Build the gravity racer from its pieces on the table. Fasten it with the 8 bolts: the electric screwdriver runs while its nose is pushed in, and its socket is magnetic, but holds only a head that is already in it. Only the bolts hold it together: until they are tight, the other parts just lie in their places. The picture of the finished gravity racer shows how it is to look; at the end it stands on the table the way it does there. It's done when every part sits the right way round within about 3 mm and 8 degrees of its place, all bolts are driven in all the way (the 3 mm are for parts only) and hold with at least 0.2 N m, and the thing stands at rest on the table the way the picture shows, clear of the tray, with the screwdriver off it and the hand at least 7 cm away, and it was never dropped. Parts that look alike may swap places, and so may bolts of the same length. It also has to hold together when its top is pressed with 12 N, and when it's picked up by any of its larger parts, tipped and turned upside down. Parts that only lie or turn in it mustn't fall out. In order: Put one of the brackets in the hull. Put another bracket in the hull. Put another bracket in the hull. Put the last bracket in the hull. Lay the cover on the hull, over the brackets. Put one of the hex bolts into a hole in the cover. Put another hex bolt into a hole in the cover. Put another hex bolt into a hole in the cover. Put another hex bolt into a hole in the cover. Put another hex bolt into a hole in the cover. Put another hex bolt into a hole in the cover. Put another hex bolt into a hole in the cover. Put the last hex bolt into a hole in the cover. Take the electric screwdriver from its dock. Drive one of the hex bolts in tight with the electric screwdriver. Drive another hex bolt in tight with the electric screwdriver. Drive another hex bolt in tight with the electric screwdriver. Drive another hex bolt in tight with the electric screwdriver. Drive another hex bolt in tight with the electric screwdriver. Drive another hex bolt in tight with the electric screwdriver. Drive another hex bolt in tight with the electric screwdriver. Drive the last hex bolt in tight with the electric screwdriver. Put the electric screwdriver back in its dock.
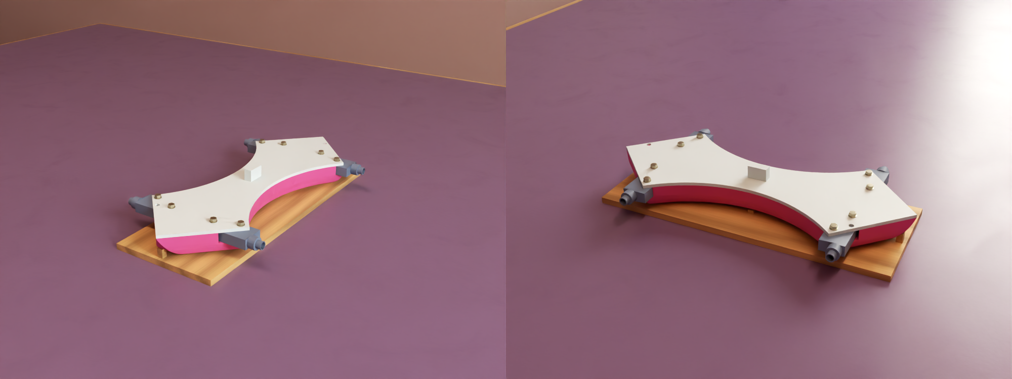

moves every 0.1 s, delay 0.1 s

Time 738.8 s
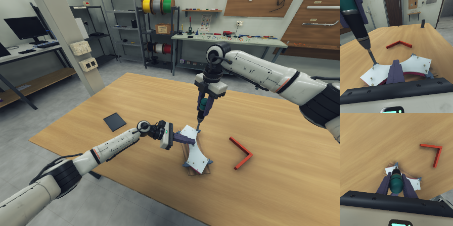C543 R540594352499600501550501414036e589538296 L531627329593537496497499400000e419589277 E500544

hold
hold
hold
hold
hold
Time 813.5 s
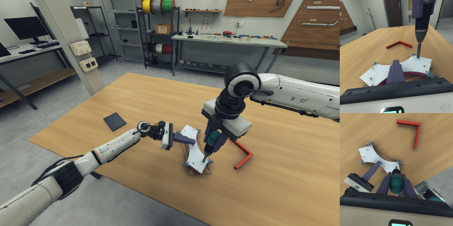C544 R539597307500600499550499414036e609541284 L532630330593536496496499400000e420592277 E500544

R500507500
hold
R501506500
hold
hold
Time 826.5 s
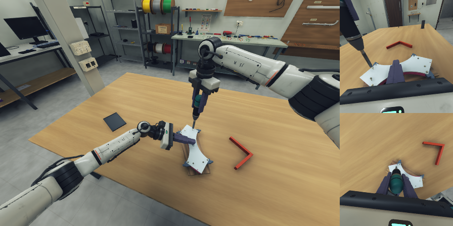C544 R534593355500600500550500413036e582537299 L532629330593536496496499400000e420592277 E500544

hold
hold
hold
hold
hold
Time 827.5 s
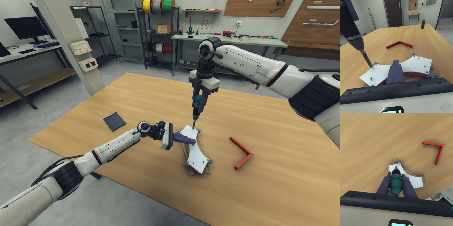C544 R534593355500600500550500413036e582537299 L532629330593536496496499400000e420592277 E500544

hold
hold
hold
hold
hold
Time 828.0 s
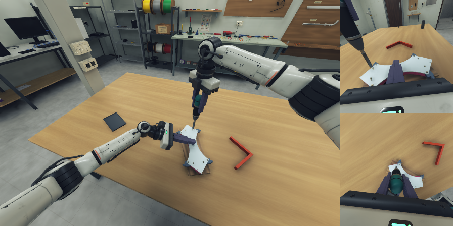C544 R534593355500600500550500413036e582537299 L532629330593536496496499400000e420592277 E500544

hold
hold
hold
hold
hold
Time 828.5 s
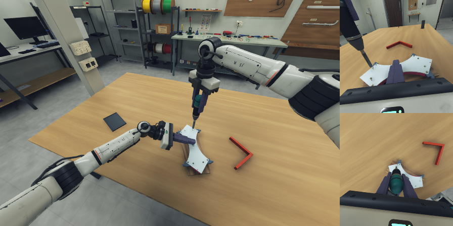C544 R534593355500600500550500413036e582537299 L532629330593536496496499400000e420592277 E500544

hold
hold
R500501499
R500504498
R501505499
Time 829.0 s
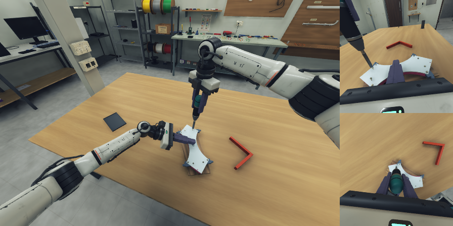C544 R534594354500600500550500413036e582537299 L532629330593536496496499400000e420592277 E500544

R500504500
R500503500
R500505500
R500506500
R500506501
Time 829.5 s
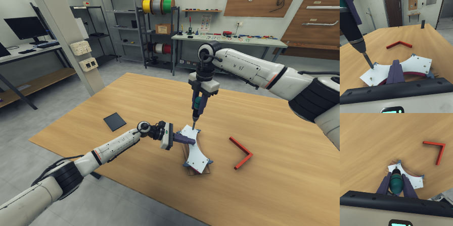C544 R534596354500600500550500413036e583538299 L532630330593536496496499400000e420592277 E500544

R500507501
R501507500
R500507500
R501507500
R501507500
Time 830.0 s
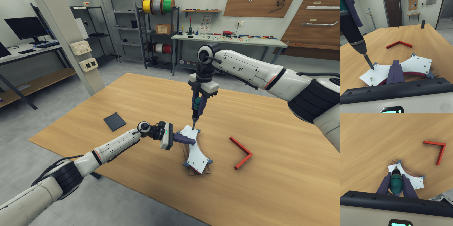C544 R534597354500600500550500413036e583538299 L532630330593536496496499400000e420592277 E500544

R501508500
hold
hold
R500509501
hold
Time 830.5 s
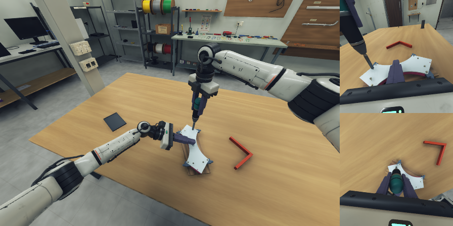C544 R534597354500600500550500413036e583538299 L532630330593536496496499400000e420592277 E500544

hold
R501509500
hold
hold
hold
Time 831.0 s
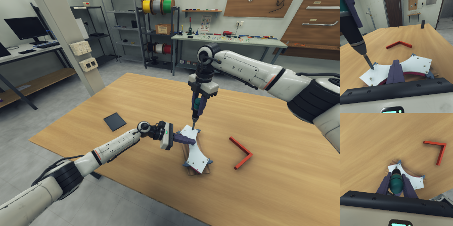C544 R534597354500600500550500414036e583539299 L532630330593536496496499400000e420592278 E500544

hold
hold
R501509500
hold
hold
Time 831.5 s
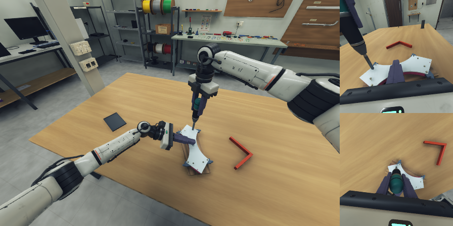C544 R534598354500600500550500414036e583539299 L532630330593536496496499400000e420592278 E500544

R501509501
hold
hold
R500509500
hold
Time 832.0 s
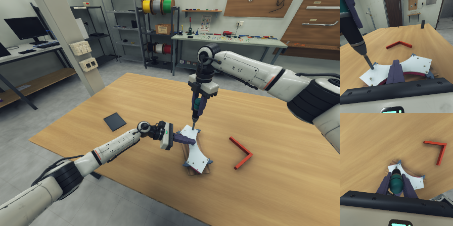C544 R534598354500600500550500413036e583539299 L532630330593536496496499400000e420592278 E500544

R501509500
hold
hold
hold
hold
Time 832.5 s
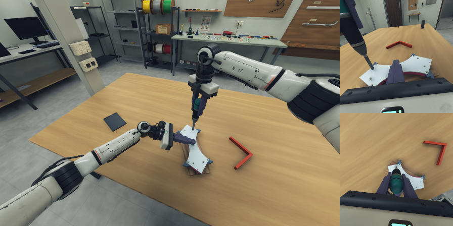C544 R534598354500600500550500414036e583539299 L532630330593536496496499400000e420592278 E500544

R501509501
hold
R500510500
hold
R501509500
